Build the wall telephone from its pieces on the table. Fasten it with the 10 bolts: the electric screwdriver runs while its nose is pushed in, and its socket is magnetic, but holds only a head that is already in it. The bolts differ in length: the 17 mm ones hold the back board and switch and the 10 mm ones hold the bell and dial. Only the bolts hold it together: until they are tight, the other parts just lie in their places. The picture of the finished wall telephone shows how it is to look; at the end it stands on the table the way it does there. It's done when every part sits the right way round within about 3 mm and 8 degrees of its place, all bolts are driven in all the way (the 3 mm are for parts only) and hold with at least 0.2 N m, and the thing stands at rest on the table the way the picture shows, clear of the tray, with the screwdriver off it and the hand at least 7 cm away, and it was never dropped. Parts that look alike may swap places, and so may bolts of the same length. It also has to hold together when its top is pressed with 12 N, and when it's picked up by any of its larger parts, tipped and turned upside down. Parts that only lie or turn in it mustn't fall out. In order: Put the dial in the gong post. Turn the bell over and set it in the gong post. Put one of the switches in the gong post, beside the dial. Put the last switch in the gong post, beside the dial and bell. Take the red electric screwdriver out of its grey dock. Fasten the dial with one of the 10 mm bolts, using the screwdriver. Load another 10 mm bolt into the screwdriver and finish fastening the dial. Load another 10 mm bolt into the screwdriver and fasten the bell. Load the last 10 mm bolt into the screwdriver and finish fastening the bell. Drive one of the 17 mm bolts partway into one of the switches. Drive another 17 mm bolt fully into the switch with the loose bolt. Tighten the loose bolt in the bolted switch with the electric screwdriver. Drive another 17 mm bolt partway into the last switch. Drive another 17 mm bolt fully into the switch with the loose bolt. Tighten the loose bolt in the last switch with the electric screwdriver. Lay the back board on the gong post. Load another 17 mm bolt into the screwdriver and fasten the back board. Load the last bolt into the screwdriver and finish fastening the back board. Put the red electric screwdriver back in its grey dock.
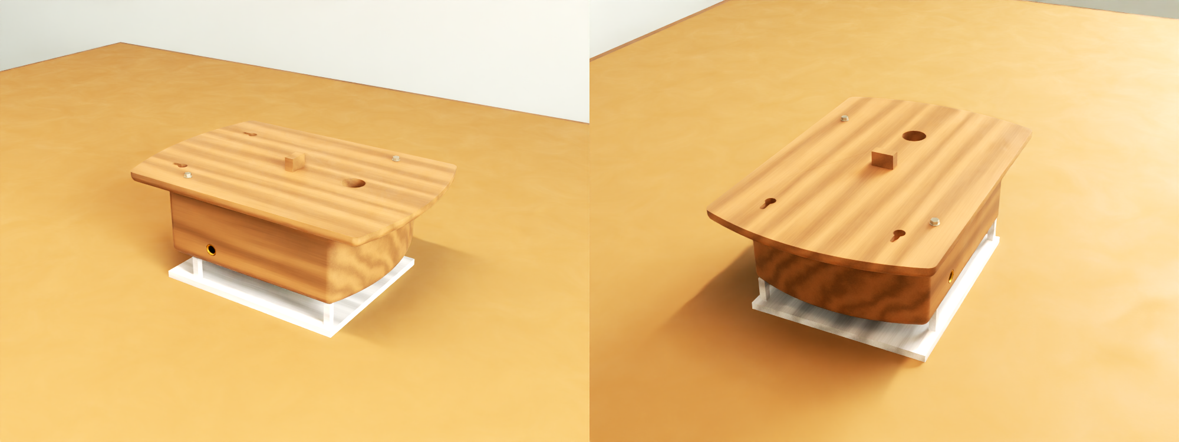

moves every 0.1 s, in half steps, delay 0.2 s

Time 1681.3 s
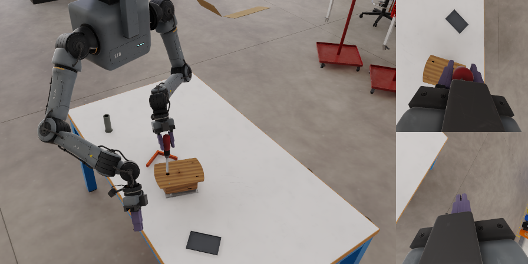C540 R455792458513581443475448419002e371739530 L474791566520587455407502463040e486759677

R514550579515534498500 L499502504496502499500
R512548579513532498500 L499506510488504497500
R511550583513532500500 L496514520478506496500
R513548583513532500500 L496522526471508493500
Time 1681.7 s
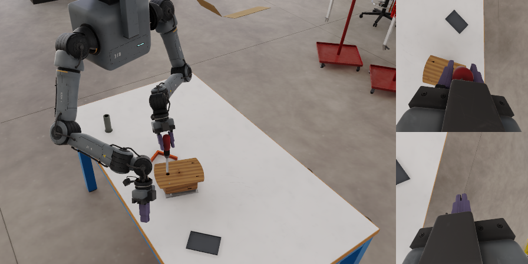C540 R459803476501587451453457423002e378748540 L474791567520586452407501464040e488758679

R514548581515532498500 L494528536460512493500
R514550581515534498500 L492534541453516490500
R513550583513534498500 L490536549451516490500
R514548581513532498500 L490534549449514489500
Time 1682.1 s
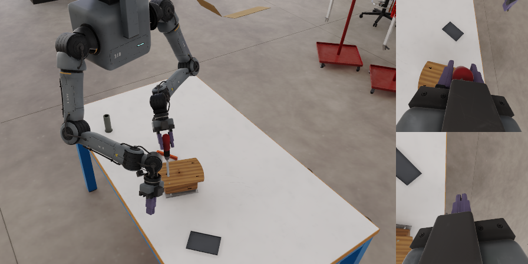C540 R461814494491592462434466433002e384753550 L473797573520569430404498471040e498753694

R514546579513532498500 L488532549449514489500
R514546581513532498500 L489532551450516487500
R514546581513532498500 L490532547453516488500
R516546582515532498500 L491530539457514491500
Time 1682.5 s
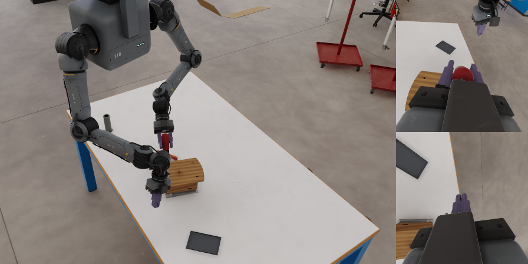C540 R464825512484595475418473449002e390757559 L470804584515535408401497483040e497751707

R517548582513532498500 L491526522464510494500
R517550584513532498500 L495526509474508495500
R515544575513530498500 L497520495485506495500
R515538563511526497500 L500514487
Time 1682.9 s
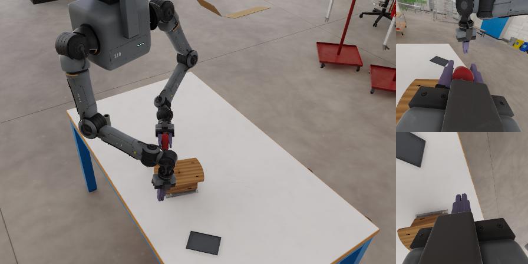C540 R468835531481598489407479469002e396759569 L469811592507506400400500493040e490754705

R512526545507520498500 L502506486498500499500
R507516531504512499500 L502502492
R505508518502506499500
hold
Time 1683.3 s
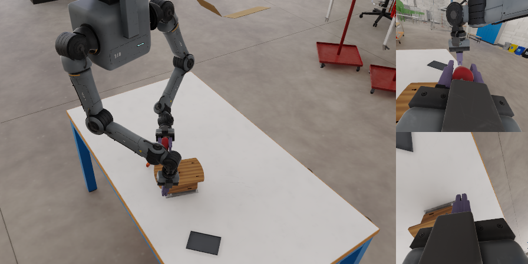C540 R470843544482598500403482484002e400759575 L469814590505501400400502495040e488756702

R500500500
hold
hold
hold
hold
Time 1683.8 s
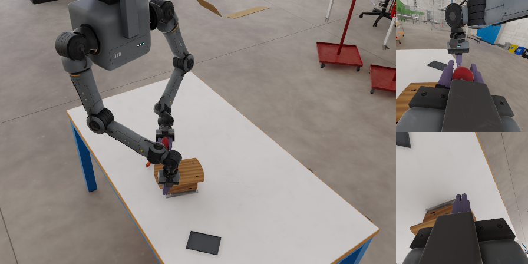C540 R471844545482598501403483486002e400760576 L469814590505501400400502495040e488756702

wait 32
L499498498
L500498494
L501500488
L503504482
L501504482
L500504485
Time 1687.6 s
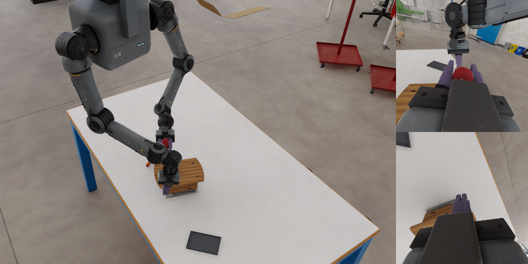C540 R471844545482598501403483486002e400760576 L469815587505501400400502495040e488756700

L501504490
R500500500 L500504494
L499502496
L499502496
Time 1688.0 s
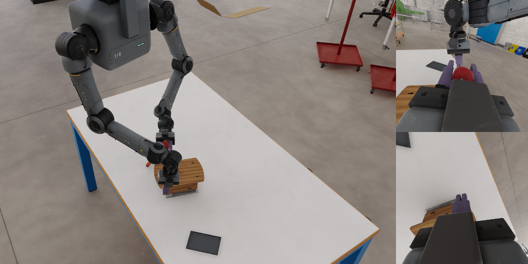C540 R471844545482598501403483486002e400760576 L469816585505501400400502495040e486757698

hold
R500498500 L501500498
R502498501502500501500
L501500498
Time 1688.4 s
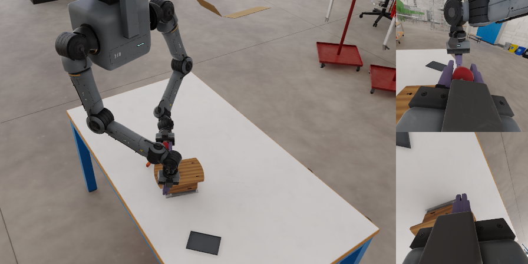C540 R471844545482598501403483486002e400760576 L469816584505501400400502495040e486757698

hold
R499498502
hold
hold
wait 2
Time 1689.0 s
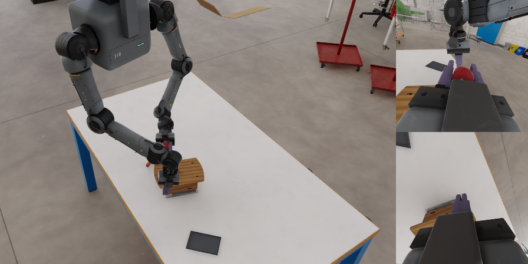C540 R471844545482598501403482486002e400760576 L469816584505500400400502495040e486757698

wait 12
L502502501
L503504505
L499502504
L494498498
L495496494
L504494495
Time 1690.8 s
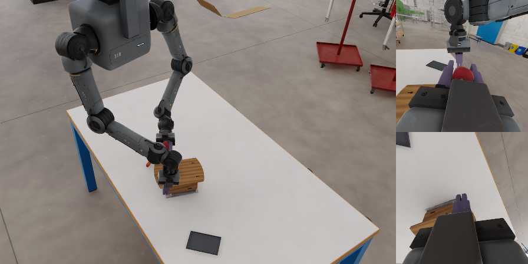C540 R471843545482598502403482486002e401760576 L469817585505501400400502495040e486757698

L506498500
L503504503
L498504501
L495498496
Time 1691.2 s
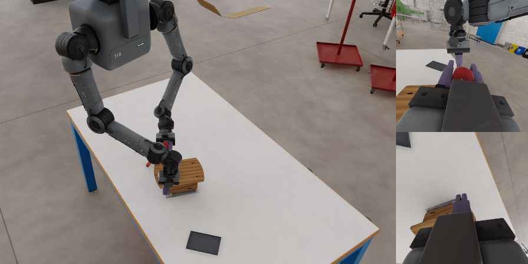C540 R471843545482598502403483486002e401760576 L469817585505501400400502495040e486757698

L499496496
L507498498
L506502500
L500504500
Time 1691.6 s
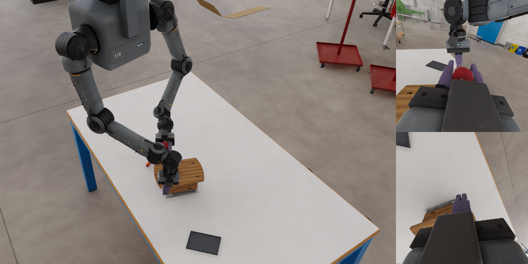C540 R471843545482598501403483486002e401760576 L469817584505501400400501495040e486757698

L496500499
L497494495500498500500
L504496495
L507500498
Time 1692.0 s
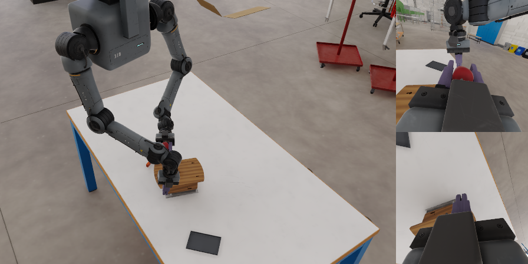C540 R471844545482598501403482486002e400760576 L469817584505501400400502495040e486757698

L502502499
L499500498
L497500497
hold
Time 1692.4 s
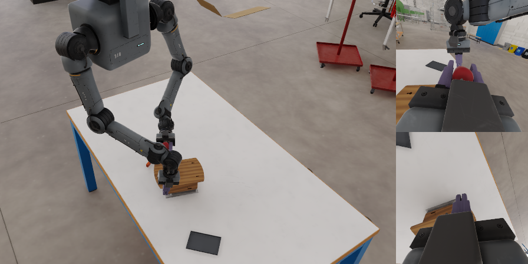C540 R471844545482598501403483486002e401760576 L469817584505500400400501495040e485758698

hold
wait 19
L501500496500496508500
L503500497498488522500
L503502497499482531500
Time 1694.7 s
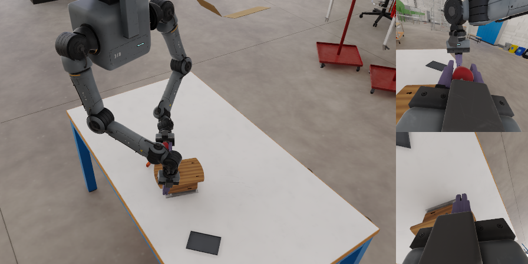C540 R471844545482598501403483486002e400760576 L469817584506500400400501494040e484758698

L505502497499480533500e468508501
L506500500499480533500
L506500500497482532500
L504500499497482532500
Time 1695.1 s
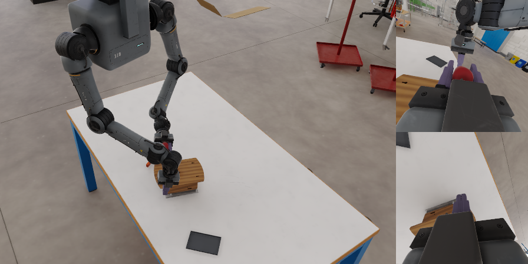C540 R471844545482598501403482486001e400760576 L470818584519502402404478481040e477760699

L504500499499482531500
L502500499500486523500
L502500499497494510500
hold
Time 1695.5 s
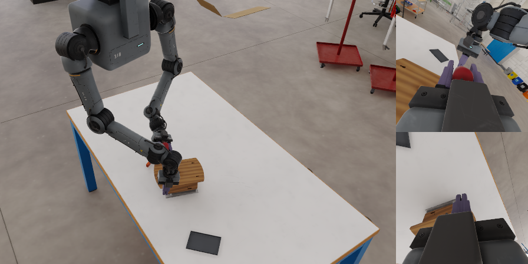C540 R471843545482598501403482486002e400760576 L471818585531508405415457469040e471760700

hold
hold
hold
hold
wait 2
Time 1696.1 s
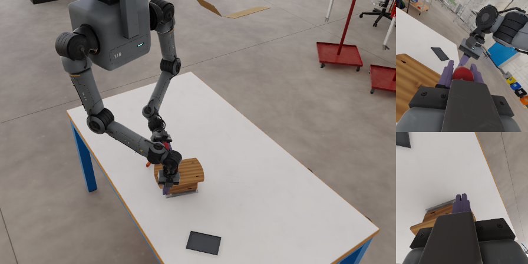C540 R471843545482598501403482486002e400760576 L471818585532508406417455468040e471760700

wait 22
L502500499499494510500
L504502501498486522500
L504504501498482529500
L502504501499480531500
L504504501499480533500
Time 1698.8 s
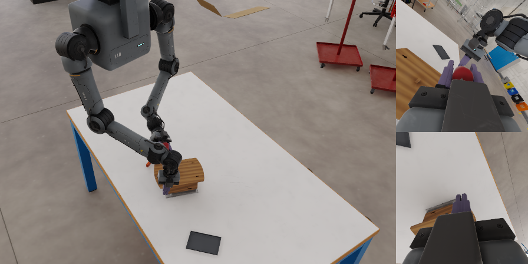C540 R471844545482598501403482486002e400760576 L471819585538512408427443462040e467760701

L503504503499480531500
L503504503499482531500
L503504503499482531500e481498501
L504502501500486523500
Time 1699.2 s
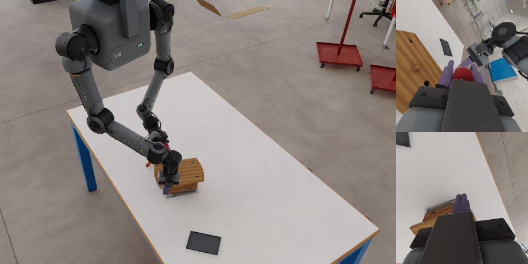C540 R471844545482598502403482486001e401760576 L472820585547522415450427453040e460760702

hold
hold
hold
hold
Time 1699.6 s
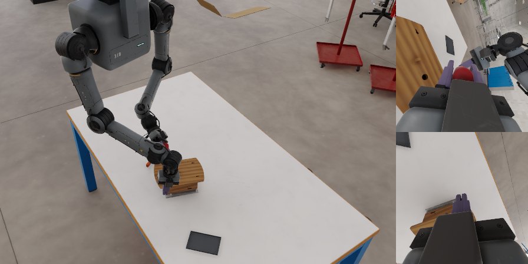C540 R471843545482598502403483486002e401760576 L472820586549527417460422451040e459760702

L500500500500498500500
hold
hold
hold
hold
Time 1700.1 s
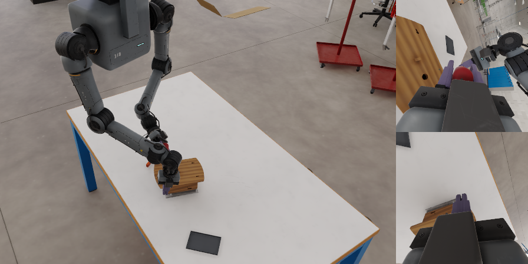C540 R471843545482598502403483486002e401760576 L472820586550527417461422451040e458760701

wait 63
R500502500500500500515
R500502500500500500507
hold
hold
R500498500 L499498502
R502488501 L499492510
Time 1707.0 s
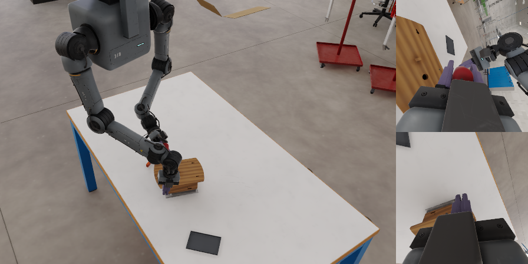C540 R471844545482598502403483486007e401760576 L473820586550527418461422450040e458760701

R506478502 L498488520
R508470500 L500486523
R506468500 L500486521
R504478499 L500490513
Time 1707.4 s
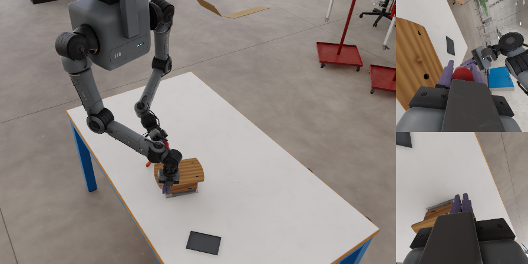C540 R471840545482598502403483486007e400760576 L472819589550528418461423450040e459759705

hold
hold
R500500500
hold
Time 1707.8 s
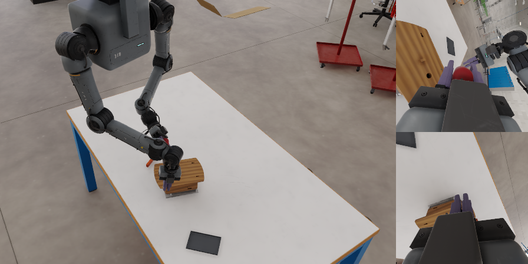C540 R472837545482598502403483486007e400760576 L472817591550527418461422450040e459759707

hold
hold
hold
hold
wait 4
